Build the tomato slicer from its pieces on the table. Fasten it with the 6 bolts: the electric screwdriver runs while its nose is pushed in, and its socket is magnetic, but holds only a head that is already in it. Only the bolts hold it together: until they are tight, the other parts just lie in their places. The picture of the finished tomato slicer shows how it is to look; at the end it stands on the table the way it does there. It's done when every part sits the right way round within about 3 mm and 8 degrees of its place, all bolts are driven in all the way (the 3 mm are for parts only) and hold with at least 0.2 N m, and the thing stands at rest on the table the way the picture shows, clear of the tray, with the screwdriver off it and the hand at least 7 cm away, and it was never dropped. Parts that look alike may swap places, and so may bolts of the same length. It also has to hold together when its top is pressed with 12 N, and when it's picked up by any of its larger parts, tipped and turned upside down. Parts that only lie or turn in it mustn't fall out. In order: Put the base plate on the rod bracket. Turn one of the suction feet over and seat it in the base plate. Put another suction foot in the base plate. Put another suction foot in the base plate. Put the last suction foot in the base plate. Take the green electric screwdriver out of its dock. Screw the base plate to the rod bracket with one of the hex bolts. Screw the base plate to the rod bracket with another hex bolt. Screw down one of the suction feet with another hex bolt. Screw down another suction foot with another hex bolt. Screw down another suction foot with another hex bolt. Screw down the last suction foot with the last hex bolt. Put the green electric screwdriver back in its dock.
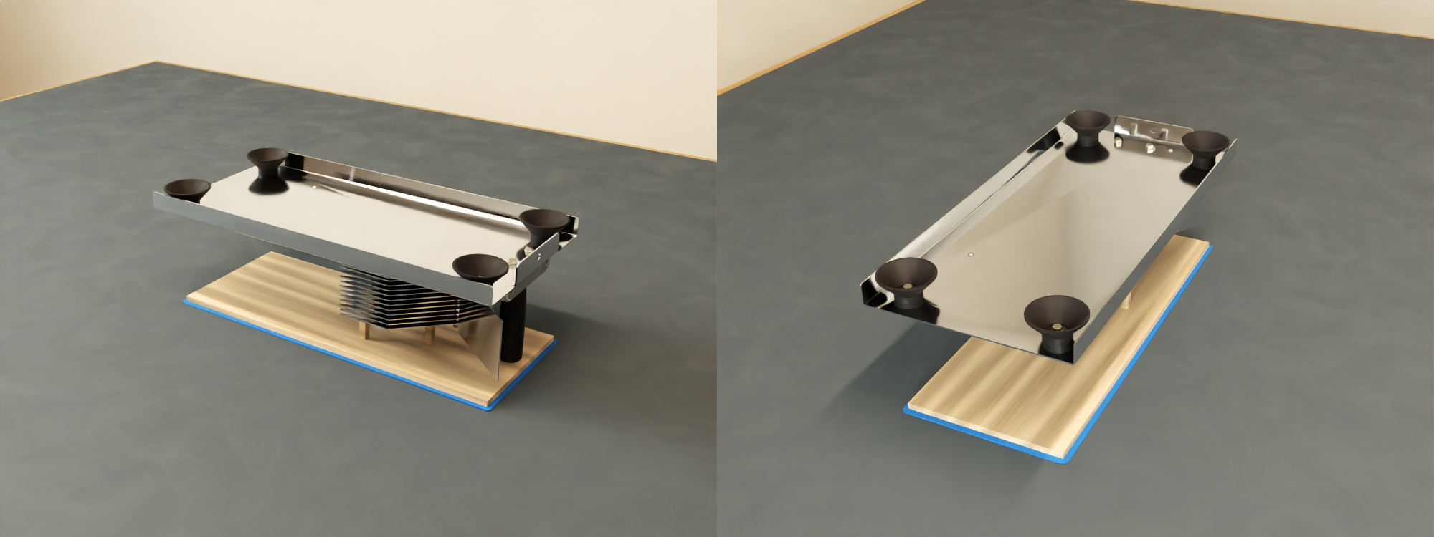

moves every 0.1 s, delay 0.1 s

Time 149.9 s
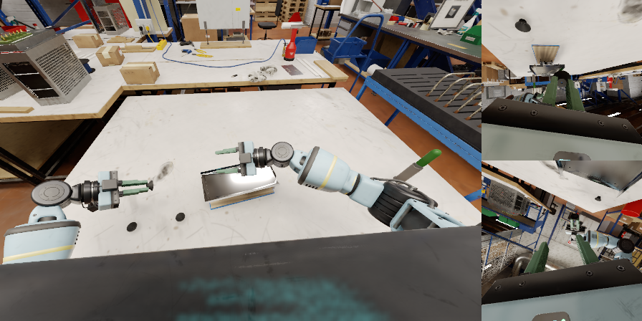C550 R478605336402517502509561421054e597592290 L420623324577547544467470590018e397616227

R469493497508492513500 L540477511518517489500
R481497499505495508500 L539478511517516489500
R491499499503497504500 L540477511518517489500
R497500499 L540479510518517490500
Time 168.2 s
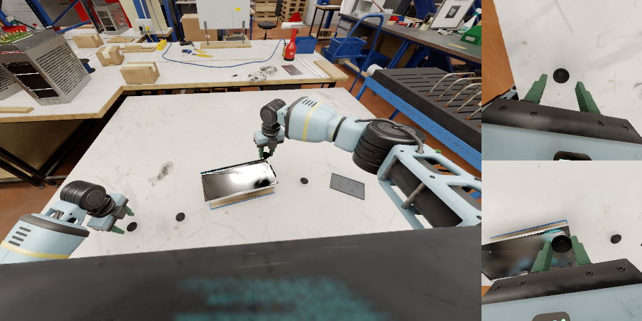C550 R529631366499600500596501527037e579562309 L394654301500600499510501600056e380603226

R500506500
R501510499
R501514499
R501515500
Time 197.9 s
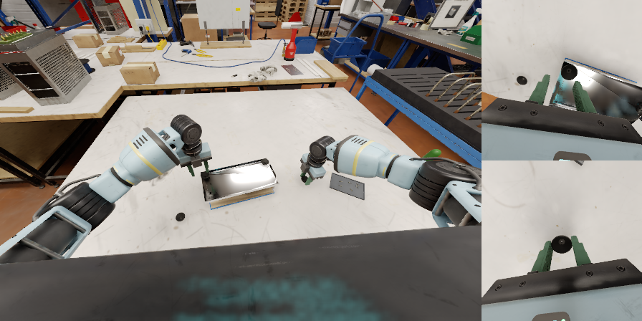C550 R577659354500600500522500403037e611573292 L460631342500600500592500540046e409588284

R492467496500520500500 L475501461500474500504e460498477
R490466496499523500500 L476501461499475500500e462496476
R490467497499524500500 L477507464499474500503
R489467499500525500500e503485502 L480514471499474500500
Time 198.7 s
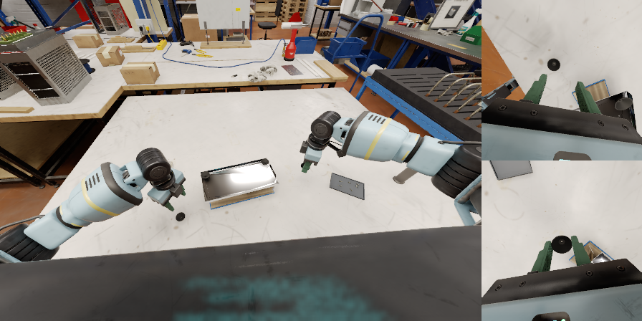C550 R567632352500600500457500410037e615563293 L442641315500600499537501593056e387594262

R467499489500525500500 L494526494500483500500
R466501488500525501500 L496517495500489500500
R466502488500525501500e486504509 L497509497500494500500
R466502488500525500500 L499503498
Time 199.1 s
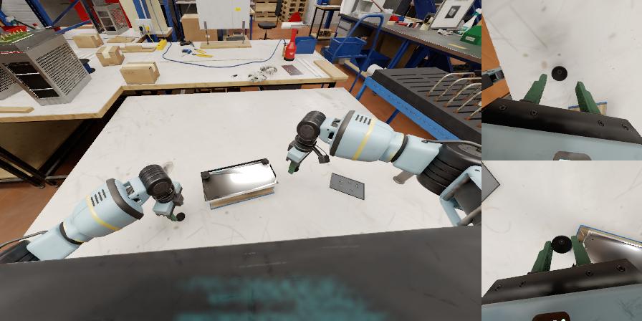C550 R553630347500600500426500433037e610565296 L440653312500600499512501599056e387598256

R468501489500524500500 L500500500
R472499491500521500500
R479500493500516500500
R486501496500511500500
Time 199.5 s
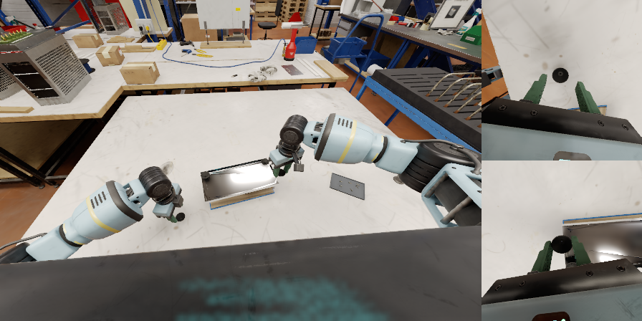C550 R539630342500600500407500463037e603567299 L439654311500600499510501600056e386599255

R492501498500506501500
hold
hold
hold
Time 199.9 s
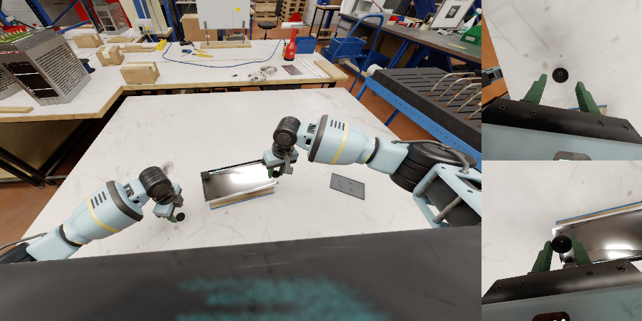C550 R535631341500600500404500473037e601568300 L439654311500600499510501600056e386599255

hold
R500500500
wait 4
R500500500500501499500
hold
R500500500500500500500
hold
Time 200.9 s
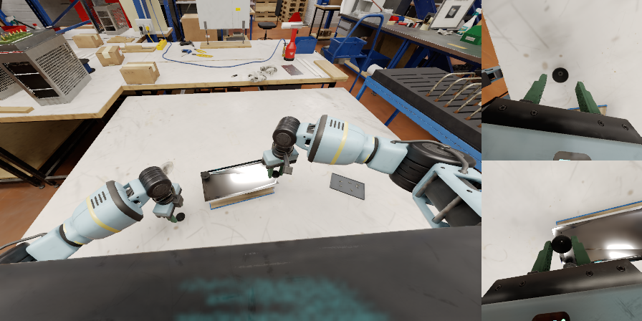C550 R535631341500600500404500474037e601568300 L439654311500600499510501600056e386599255

hold
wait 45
R500501500
R501504501
R500508501
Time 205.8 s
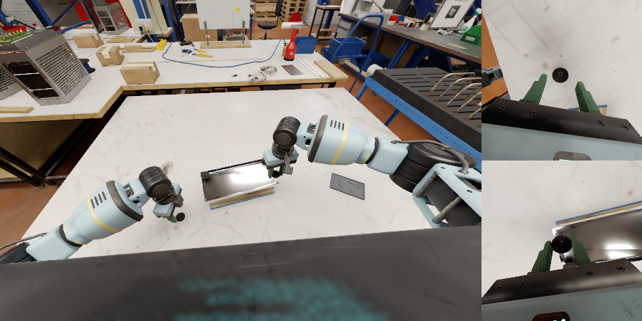C550 R535631341500600500404500473037e601568300 L439654311500600499510501600056e386599255

R499511500
R500513500
R501514500
R500512500
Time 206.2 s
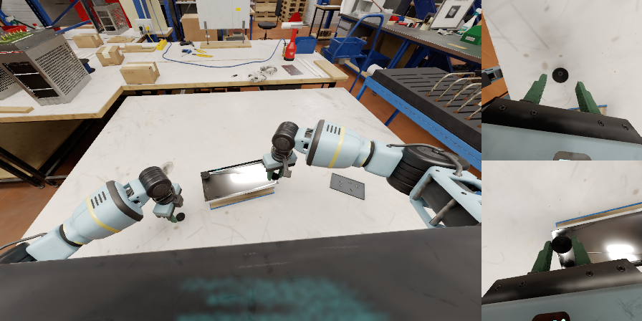C550 R535637342500600500404500473037e600571300 L439654311500600499510501600056e386599255

R500509499
R500506499
R501504500
hold
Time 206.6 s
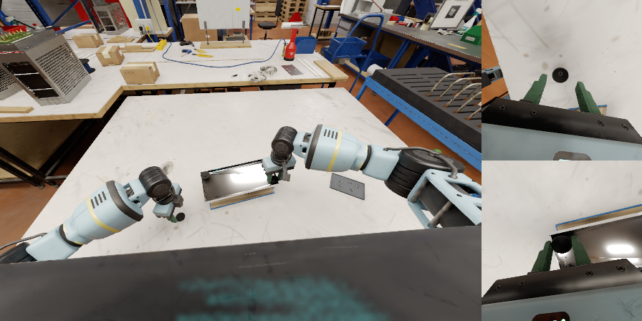C550 R536640341500600500404500473037e600572299 L439654311500600499510501600056e386599255

hold
R500500500
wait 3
R500501500
R500502500
R500502500
R499502500
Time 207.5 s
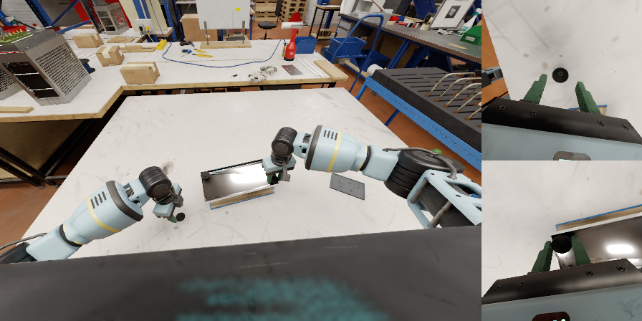C550 R536641341500600500404500473037e600573299 L439654311500600499510501600056e386599255

hold
R500501499
R500502499
hold
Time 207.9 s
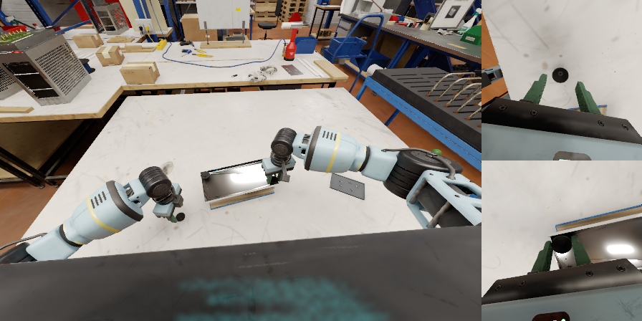C550 R535641341500600500404500473037e600573299 L439654311500600499510501600056e386599255

R500500500
hold
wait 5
R500500500500500500514
R500500500500500500509
